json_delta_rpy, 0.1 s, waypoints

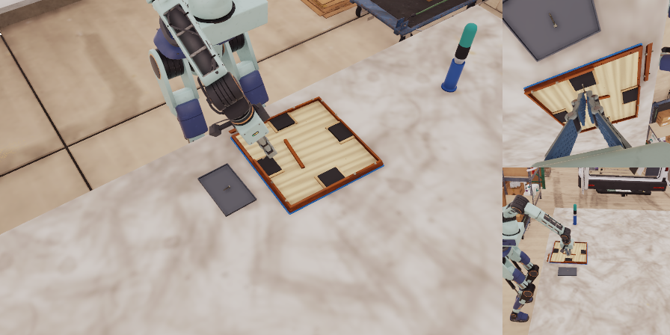R 498 -111 80, 6 41 -91, -99 15 1, 5. Base. Camera 1214 -636 1099, -53 34 -78, 56 83 -1

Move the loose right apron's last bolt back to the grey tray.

{"arm": {"position": {"x": 15.4, "y": -64.5, "z": -0.9}, "rotation": {"roll": -13.2, "pitch": 1.9, "yaw": 4.5}, "grip": 0.00}, "base": {"forward": 0.0, "left": 0.3, "turn_left": 0.0}}
